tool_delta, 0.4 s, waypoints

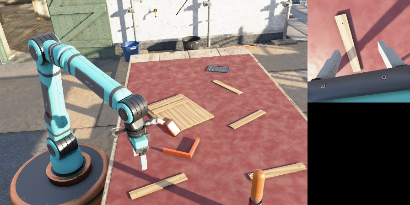R -111 707 821, 0 100 0, -39 0 92, 78. Base. Camera 832, -4 49 87, 100 8 0

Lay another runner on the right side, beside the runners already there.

R526456498500501501500
